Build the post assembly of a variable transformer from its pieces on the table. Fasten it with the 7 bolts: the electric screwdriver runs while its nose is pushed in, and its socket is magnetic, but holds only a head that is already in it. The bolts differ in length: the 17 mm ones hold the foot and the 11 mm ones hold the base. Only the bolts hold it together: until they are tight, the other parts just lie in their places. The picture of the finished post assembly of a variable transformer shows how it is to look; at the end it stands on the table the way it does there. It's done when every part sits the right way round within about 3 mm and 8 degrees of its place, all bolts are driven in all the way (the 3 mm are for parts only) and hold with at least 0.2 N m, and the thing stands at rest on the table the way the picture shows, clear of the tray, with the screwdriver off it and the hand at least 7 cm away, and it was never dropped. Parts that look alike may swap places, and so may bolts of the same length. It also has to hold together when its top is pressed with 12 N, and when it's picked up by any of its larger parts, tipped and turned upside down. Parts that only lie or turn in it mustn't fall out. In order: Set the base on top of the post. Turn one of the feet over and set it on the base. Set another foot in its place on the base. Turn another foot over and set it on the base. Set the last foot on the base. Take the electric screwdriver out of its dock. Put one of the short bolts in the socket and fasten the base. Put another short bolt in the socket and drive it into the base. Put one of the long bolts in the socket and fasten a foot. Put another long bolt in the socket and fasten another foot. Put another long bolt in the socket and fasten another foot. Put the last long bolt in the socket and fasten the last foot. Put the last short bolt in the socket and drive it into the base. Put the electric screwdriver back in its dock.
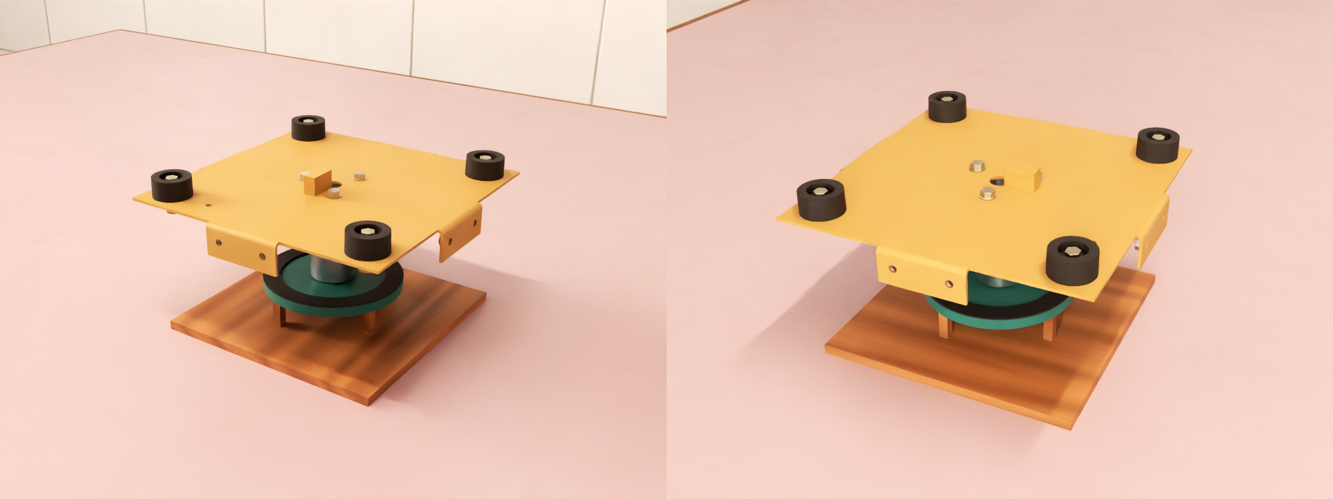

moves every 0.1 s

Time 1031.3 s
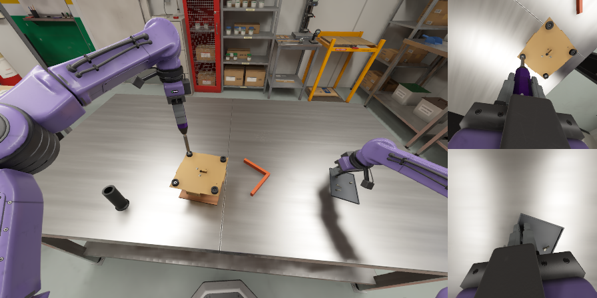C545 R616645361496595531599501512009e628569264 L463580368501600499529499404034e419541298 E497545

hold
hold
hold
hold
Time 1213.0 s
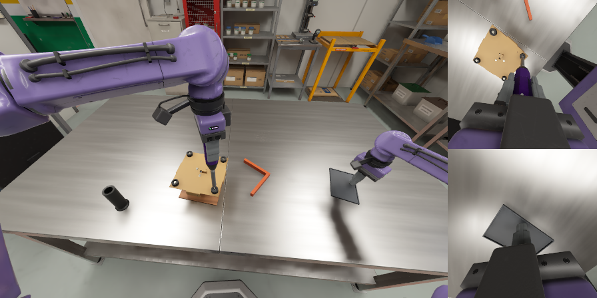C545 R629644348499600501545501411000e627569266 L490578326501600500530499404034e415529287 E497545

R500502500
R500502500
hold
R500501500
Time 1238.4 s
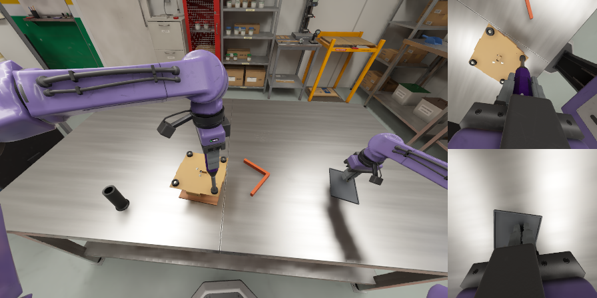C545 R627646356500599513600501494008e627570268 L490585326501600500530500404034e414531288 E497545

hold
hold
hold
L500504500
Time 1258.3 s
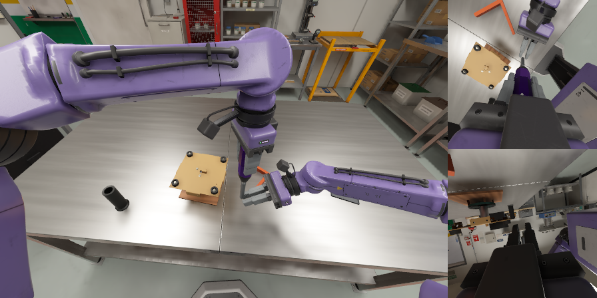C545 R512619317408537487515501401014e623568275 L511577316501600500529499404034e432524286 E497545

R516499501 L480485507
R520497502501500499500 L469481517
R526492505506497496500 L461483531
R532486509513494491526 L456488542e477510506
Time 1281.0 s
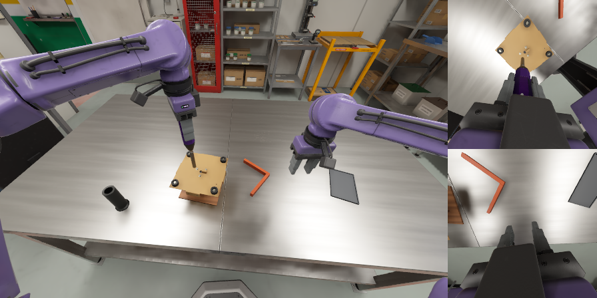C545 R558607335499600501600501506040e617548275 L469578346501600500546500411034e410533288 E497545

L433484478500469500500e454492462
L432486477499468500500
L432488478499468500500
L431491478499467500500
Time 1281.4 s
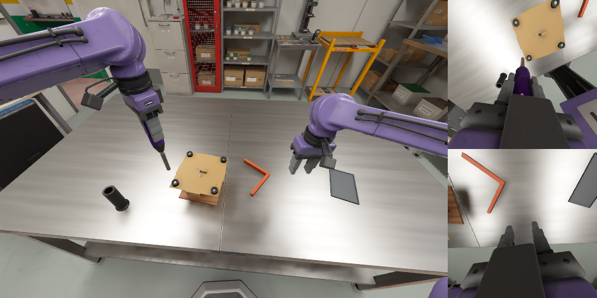C545 R558607335499600501600501506040e617548275 L449574339501600500573499432034e396531276 E497545

L431494477500467500500e460506458
L430495477500467500500
L429497477500467500500
L429498478499468500500e467519461
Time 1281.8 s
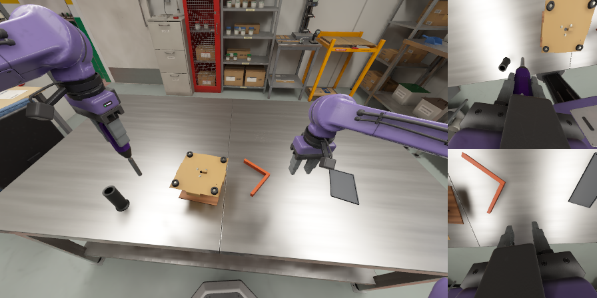C545 R558607335499600501600501506040e617548275 L427573333501600501592499461034e385533263 E497545

L431500478499469500500e467527467
L437502481499472500500e469533475
L445504484500475501500
L459508488500481501500
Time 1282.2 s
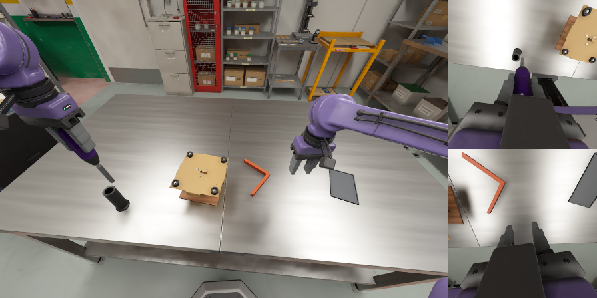C545 R558607335499600501600501506040e617548275 L408574327501600501599499489034e375542254 E497545

L474512492500487501500
L486520495
L494527498
L497533499500498500500e490522499
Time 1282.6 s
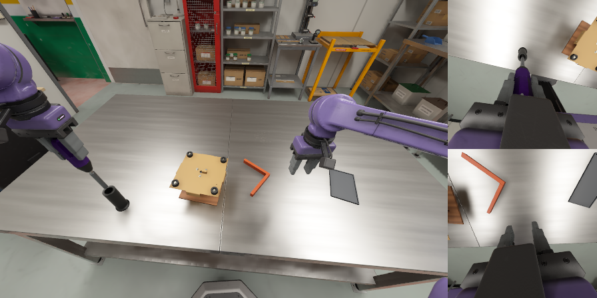C545 R558607335499600501600501506040e617548275 L403580326500600501600500497034e371547251 E497545

L498536500
L499539500
L501543500
L502544500
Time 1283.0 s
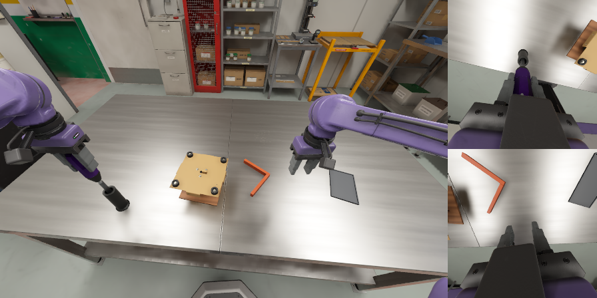C545 R558608335499600501600501506040e617548275 L403593326501600501600499498034e368555250 E497545

L502543499
L501535499
L500526499
L500515499
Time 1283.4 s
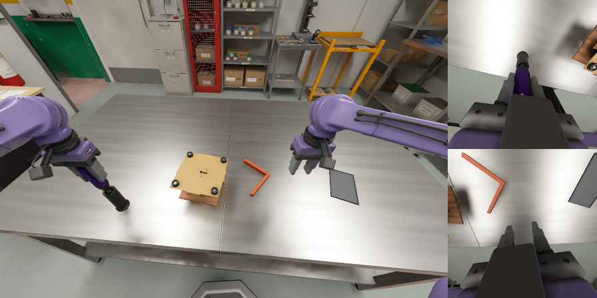C545 R558608335499600501600501506040e617548275 L403604326501600501600499498034e367560250 E497545

L500507499
hold
hold
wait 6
L500500500
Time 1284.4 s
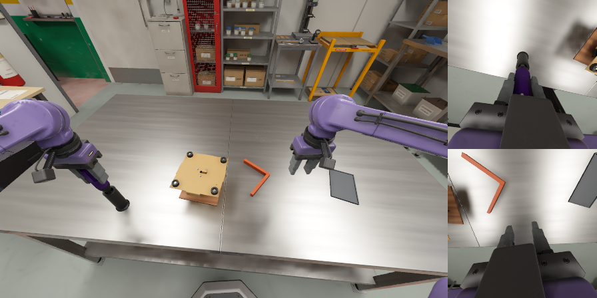C545 R558608335499600501600501506040e617548275 L403606326501600501600499498034e366561249 E497545

L500502500
L501504499
L501506499
L501506499
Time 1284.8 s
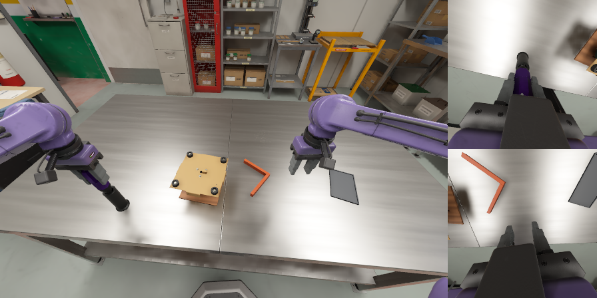C545 R558608335499600501600501506040e617548275 L403607326501600501600499498034e366561249 E497545

L500506499
L500505500
L500505500
L500505500
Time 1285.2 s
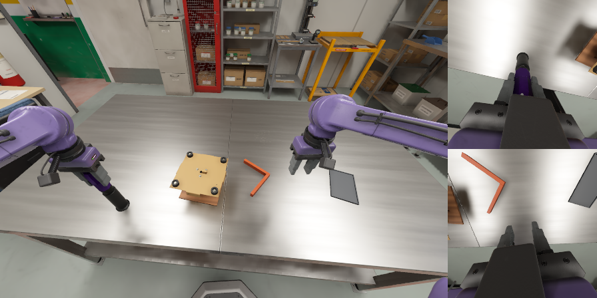C545 R558608335499600501600501506040e617548275 L403609326501600501600499498034e366562249 E497545

L500504500499500500500
L500504499
L500499500500500500500
hold
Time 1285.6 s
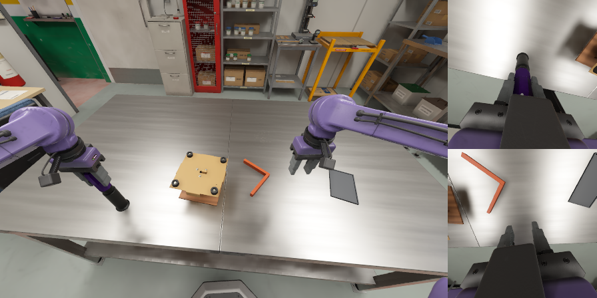C545 R558608335499600501600501506040e617548275 L403609326501600501600499498034e366562249 E497545

hold
hold
L500499499500500500500
hold
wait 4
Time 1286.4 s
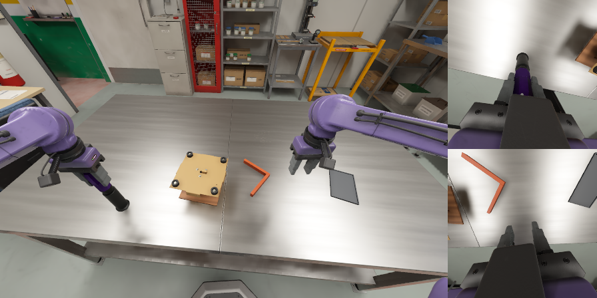C545 R558608335499600501600501506040e617548275 L403609326501600501600499498034e366562249 E497545

L500500499499500500526
hold
L500499499
L500494500
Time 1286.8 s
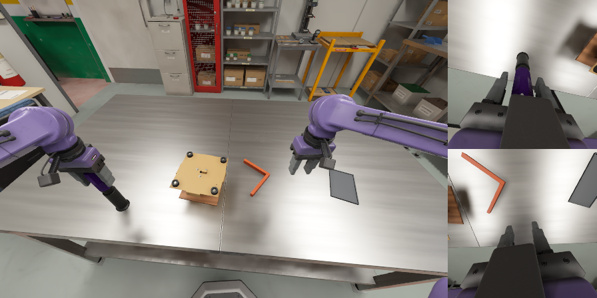C545 R558608335499600501600501506040e617548275 L403609326501600501600499498060e366562249 E497545

L499486500
L499474501
L499463500
L500454501
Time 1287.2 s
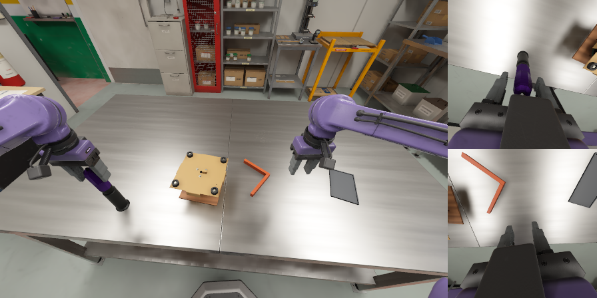C545 R558608335499600501600501506040e617548275 L402601326501600501600499498060e367559250 E497545

L500451501
L501455501
L501462500
L501473500e505489503
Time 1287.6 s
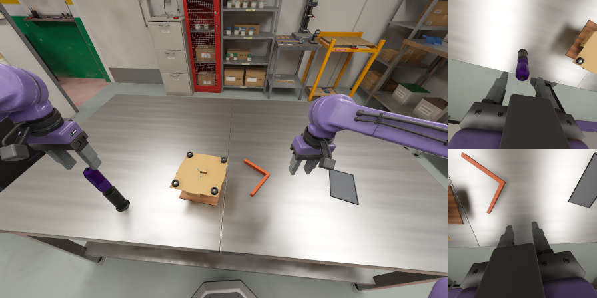C545 R558608335499600501600501506040e617548275 L403588326501600501600499498060e369552250 E497545

L500482500
L500490500
hold
hold
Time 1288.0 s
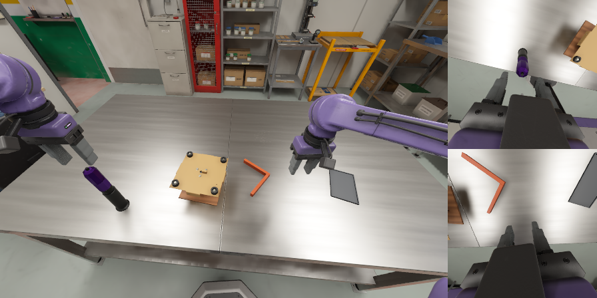C545 R558607335499600501600501506040e617548275 L403584326501600500600499498060e370551251 E497545

hold
hold
hold
hold
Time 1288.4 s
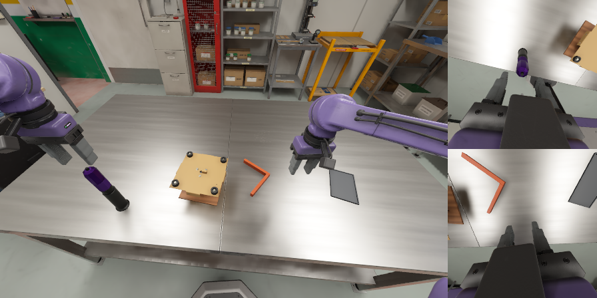C545 R558607335499600501600501506040e617548275 L403584326501600500600499498060e370551251 E497545

hold
hold
hold
hold
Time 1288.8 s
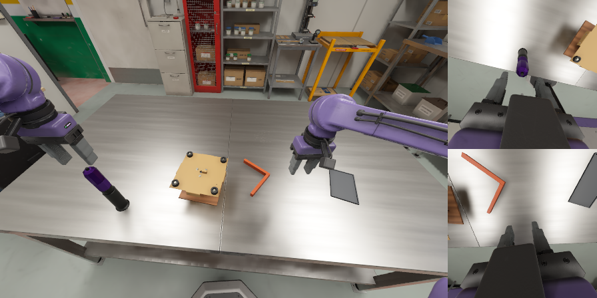C545 R558607335499600501600501506040e617548275 L403584326501600500600499498060e370551251 E497545

done
